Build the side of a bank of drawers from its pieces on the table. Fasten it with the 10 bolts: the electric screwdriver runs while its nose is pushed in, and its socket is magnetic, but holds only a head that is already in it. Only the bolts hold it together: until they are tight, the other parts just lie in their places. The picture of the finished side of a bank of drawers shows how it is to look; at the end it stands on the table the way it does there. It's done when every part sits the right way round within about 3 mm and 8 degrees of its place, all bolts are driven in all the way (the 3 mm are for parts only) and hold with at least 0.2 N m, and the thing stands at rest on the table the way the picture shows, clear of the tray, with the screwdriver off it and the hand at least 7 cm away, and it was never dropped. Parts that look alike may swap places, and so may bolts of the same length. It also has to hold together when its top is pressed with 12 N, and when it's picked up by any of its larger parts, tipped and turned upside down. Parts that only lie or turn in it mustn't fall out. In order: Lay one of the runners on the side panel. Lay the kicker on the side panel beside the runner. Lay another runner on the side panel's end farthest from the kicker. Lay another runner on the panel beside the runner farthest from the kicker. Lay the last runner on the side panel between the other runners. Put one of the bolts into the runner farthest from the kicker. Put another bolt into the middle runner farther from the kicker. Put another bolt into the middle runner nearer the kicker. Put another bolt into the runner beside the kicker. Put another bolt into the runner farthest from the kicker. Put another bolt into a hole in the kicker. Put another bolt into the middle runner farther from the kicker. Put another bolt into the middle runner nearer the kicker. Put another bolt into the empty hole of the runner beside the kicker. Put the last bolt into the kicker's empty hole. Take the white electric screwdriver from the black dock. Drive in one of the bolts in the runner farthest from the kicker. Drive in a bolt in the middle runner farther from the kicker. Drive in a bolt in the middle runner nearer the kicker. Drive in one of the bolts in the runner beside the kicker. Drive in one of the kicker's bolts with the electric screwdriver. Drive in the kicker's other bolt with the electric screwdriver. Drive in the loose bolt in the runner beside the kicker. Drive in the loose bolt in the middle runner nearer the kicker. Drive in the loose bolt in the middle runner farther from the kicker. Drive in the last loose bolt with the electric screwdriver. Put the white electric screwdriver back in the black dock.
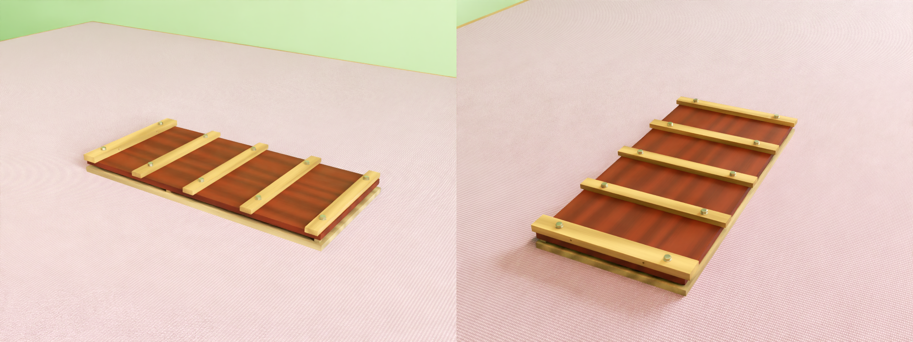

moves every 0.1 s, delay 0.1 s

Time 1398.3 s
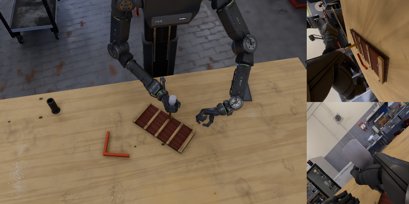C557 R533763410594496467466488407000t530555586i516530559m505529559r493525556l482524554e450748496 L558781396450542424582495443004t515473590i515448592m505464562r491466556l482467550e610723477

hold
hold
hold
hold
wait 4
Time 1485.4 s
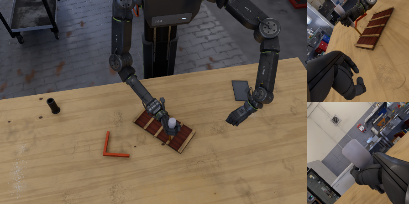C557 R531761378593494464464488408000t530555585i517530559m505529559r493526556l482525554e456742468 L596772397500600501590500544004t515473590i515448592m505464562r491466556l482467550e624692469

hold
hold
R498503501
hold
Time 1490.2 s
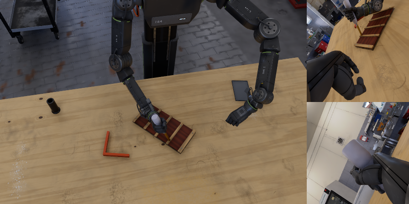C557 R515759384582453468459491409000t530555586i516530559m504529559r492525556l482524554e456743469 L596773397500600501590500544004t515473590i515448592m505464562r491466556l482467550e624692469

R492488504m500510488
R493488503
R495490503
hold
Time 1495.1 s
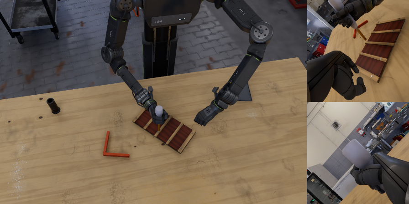C557 R516754389593492463462488408000t530555586i516530559m504529559r493526556l482525554e443745485 L555773397500600501590500544004t515473590i515448592m505464562r491466556l482467550e613688457

R499508500i502509487 L484499502
R500505501
hold
L500499501
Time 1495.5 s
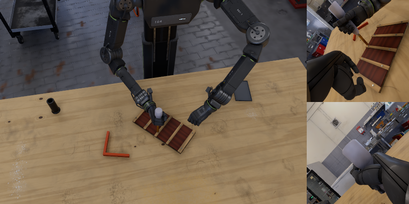C557 R516757389593493464463488408000t530555586i517530559m504529559r493526556l482525554e442744483 L550772397500600501590500544004t515473590i515448592m505464562r491466556l482467550e609686454

Rm500510488
R500500501
hold
hold
hold
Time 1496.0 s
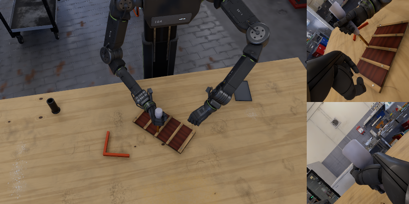C557 R516758389593493464463488408000t530555586i517530559m504529559r493526556l482524554e442744483 L550772397500600501590500544004t515473590i515448592m505464562r491466556l482467550e609686454

hold
hold
hold
hold
hold
Rr498511487
Rm501510488
hold
hold
hold
Rr499511487
Rm500510488
hold
Rm499510488
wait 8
Ri501509487
Rl500509485
hold
hold
hold
hold
Rm500510488
hold
hold
Rr499511486
hold
hold
hold
hold
Ri502509487
Rr499511487
Rm501510488
hold
hold
hold
hold
Rm500510488
hold
Rm499510488
hold
hold
hold
hold
hold
R500500501
hold
R500501501
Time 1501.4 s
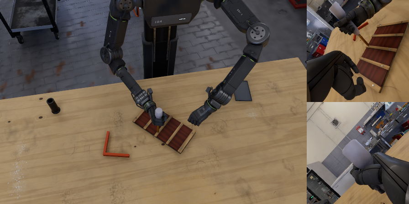C557 R516758389593493464463488408000t530555586i517530559m504529559r493525555l482525554e443744483 L550772397500600501590500544004t515473590i515448592m505464562r491466556l482467550e609686454

R500501501
hold
R501500501
hold
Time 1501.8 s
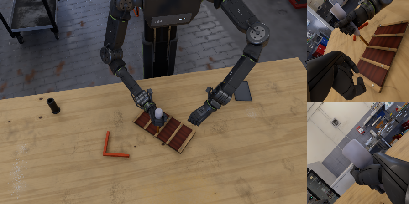C557 R516759389593493464463488408000t530555586i517530559m504529559r493525555l482525554e443744483 L550772397500600501590500544004t515473590i515448592m505464562r491466556l482467550e609686454

hold
hold
hold
hold
hold
Ri501509487
Rl499508485
hold
hold
hold
Rm501510488
hold
hold
Rr498511488l500509484
hold
hold
Rm500510488
hold
hold
Ri502509487m499510488r499511487
hold
Rl500509484
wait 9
Rm500510488
Rr499511487
hold
hold
hold
hold
hold
hold
Rm501510488
hold
hold
hold
hold
hold
Rm499509488
R499501501
R499502501
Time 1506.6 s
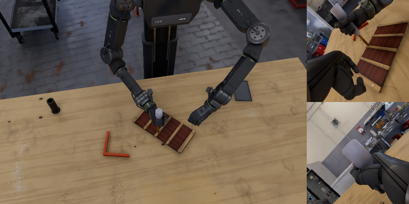C557 R516759389593493464463488408000t530555586i517530559m505529559r493526556l482524554e443744483 L550772397500600501590500544004t515473590i515448592m505464562r491466556l482467550e609686454

R500502501
R500502501
R500503501
Ri501509487
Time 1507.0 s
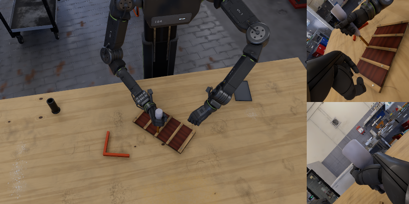C557 R516759389593494464463488408000t530555586i517530559m504529559r493526556l482525554e443744482 L550772397500600501590500544004t515473590i515448592m505464562r491466556l482467550e609686454

hold
R499502501
R499503501
hold
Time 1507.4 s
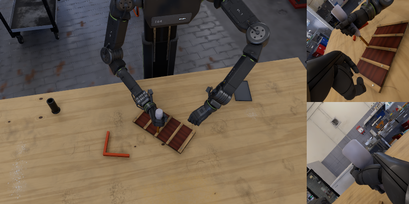C557 R517760389593494464463488408000t530555585i516530559m504529559r493526556l482525554e443744482 L550772397500600501590500544004t515473590i515448592m505464562r491466556l482467550e609687454

hold
hold
hold
R499502501
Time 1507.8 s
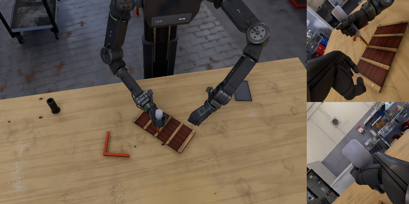C557 R517760389593494464463488408000t530555585i516530559m504529559r493526556l482525554e443744482 L550772397500600501590500544004t515473590i515448592m505464562r491466556l482467550e609687454

hold
hold
R499502501
R499503501m500510488
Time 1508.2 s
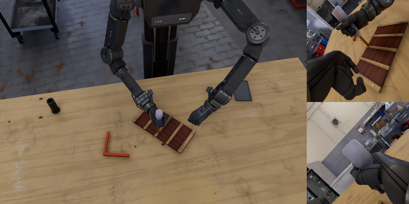C557 R517760389593494464463488408000t530555585i516530559m504529559r493526556l482525554e443744482 L550772397500600501590500544004t515473590i515448592m505464562r491466556l482467550e609687454

hold
hold
hold
hold
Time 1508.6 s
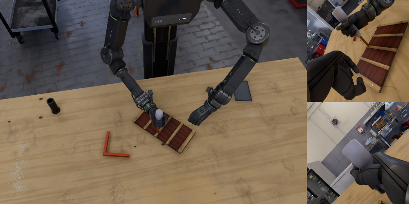C557 R517761389593494464463488408000t530555585i516530559m505529559r493526556l482525554e443744482 L550772397500600501590500544004t515473590i515448592m505464562r491466556l482467550e609687454

R498502501i502509487
R498503501
hold
hold
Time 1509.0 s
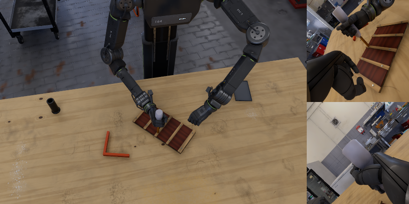C557 R516761389593494464463488408000t530555585i517530559m505529559r493526556l482524554e443744482 L550772397500600501590500544004t515473590i515448592m505464562r491466556l482467550e609687454

hold
Rr499511486
R499503501
hold
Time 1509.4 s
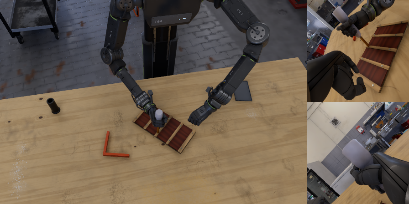C557 R516761389593494464463488408000t530555585i517530559m505529559r493525556l482524554e443744482 L550772397500600501590500544004t515473590i515448592m505464562r491466556l482467550e609687454

hold
hold
hold
R499503502
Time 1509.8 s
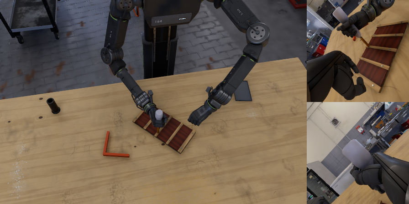C557 R517761389593494464463488408000t530555585i517530559m505529559r493525555l482524554e443744481 L550772397500600501590500544004t515473590i515448592m505464562r491466556l482467550e609687454

Rr498511487
hold
R499503501i501509487
hold
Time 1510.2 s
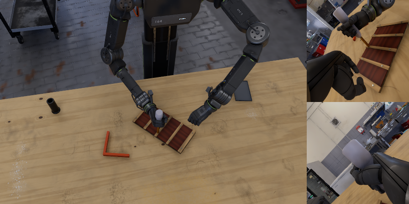C557 R517761389593494464463488408000t530555585i517530559m505529559r492525555l482525554e443744482 L550772397500600501590500544004t515473590i515448592m505464562r491466556l482467550e609687454

hold
hold
R498503501
hold
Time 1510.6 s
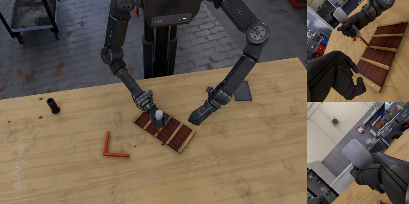C557 R517762389593494464463488408000t530555585i516530559m505529559r492525555l482524554e443744481 L550772397500600501590500544004t515473590i515448592m505464562r491466556l482467550e609687454

Rr499511487
R499503502
hold
hold
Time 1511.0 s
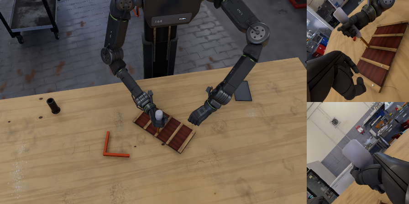C557 R517762389593494464463488408000t530555585i516530559m505529559r493525555l482525554e443744481 L550772397500600501590500544004t515473590i515448592m505464562r491466556l482467550e609687454

hold
R499503501
hold
hold
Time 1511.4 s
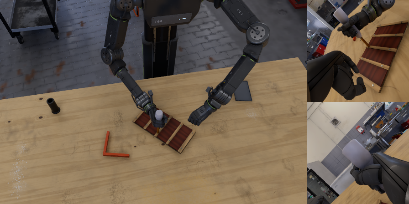C557 R517762389593494464463488408000t530555585i516530559m505529559r493525555l482524554e443744481 L550772397500600501590500544004t515473590i515448592m505464562r491466556l482467550e609687454

hold
R498503501
hold
R499503502
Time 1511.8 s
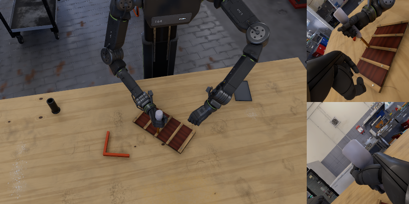C557 R517762389593494464463488408000t530555585i516530559m505529559r493525555l482524554e444744481 L550772397500600501590500544004t515473590i515448592m505464562r491466556l482467550e609687454

R499503502
hold
hold
hold
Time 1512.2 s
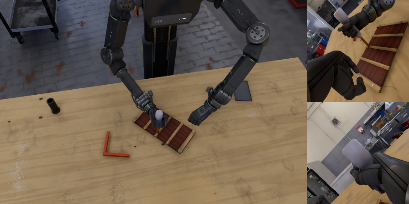C557 R517762389593494464463488408000t530555585i516530559m505529559r493525555l482524554e443744481 L550772397500600501590500544004t515473590i515448592m505464562r491466556l482467550e609687454

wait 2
Ri502509487
hold
Rl500509485
R499502501
R498500501r499511488
R496499500500500498500
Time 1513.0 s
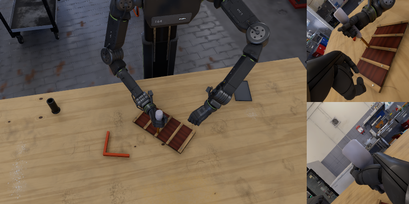C557 R517762389593494464463488408000t530555585i517530559m505529559r493525555l482525554e444744481 L550772397500600501590500544004t515473590i515448592m505464562r491466556l482467550e609687454

R492498500501500495500
R486497499502500490500
R480496498502500486500
R474498497503500482500i501509487
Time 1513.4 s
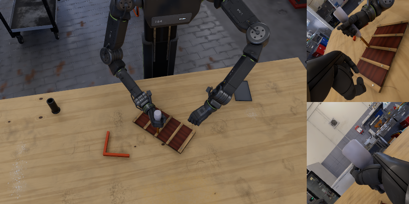C557 R515761389593490463463491408000t530555585i517530559m505529559r493526556l482525554e442744481 L550772397500600501590500544004t515473590i515448592m505464562r491466556l482467550e609687454

R471500496503500480500r498511487
R471501496503500480500
R473502497503500481500
R477501498503500485500
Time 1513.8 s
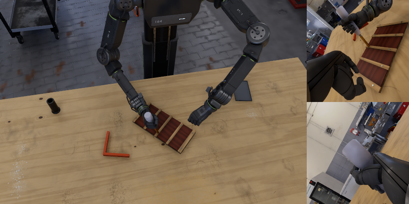C557 R506760387588470463462503408000t530555585i516530559m505529559r492525556l482525554e439742478 L550772397500600501590500544004t515473590i515448592m505464562r491466556l482467550e609686454

R483498499502500490500
R489494501
R493489504500500501500 L500499502
R496486508499500507500
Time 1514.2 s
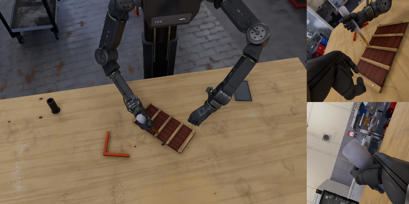C557 R499759386582458462463512408000t530555585i516530559m505529559r492525556l482525554e437741478 L550773397500600501590500544004t515473590i515448592m505464562r491466556l482467550e609686454

R498486512497500511500
R502487518496500516500r499511487
R505489522496500519500
R508491525496500521500
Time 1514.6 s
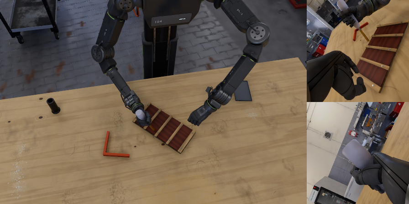C557 R498755390587467462462505408000t530555585i516530559m505529559r492525556l482525554e431740482 L550772397500600501590500544004t515473590i515448592m505464562r491466556l482467550e609686454

R508494525496500520500
R507498521496500517500l499508484
R505503516497500513500
R504507510498499508500i502509487
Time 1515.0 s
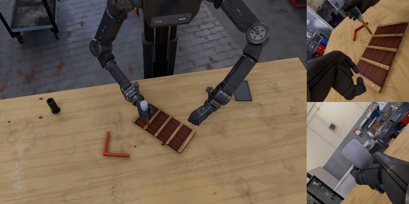C557 R501754398592488463462492408000t530555585i516530559m505529559r492525556l482525554e428740492 L550772397500600501590500544004t515473590i515448592m505464562r491466556l482467550e609686454

R502509506499499505500
R501507503
R500505502500500501500l500509484
hold
